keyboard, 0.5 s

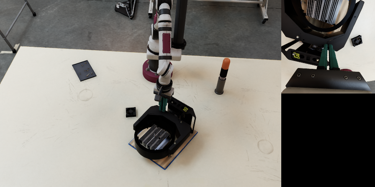R 95 1137 960, 0 100 0, -89 0 45, 5. Camera 1267, 0 73 68, 100 0 0

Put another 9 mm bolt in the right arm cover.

> f3 s1 q5 x4
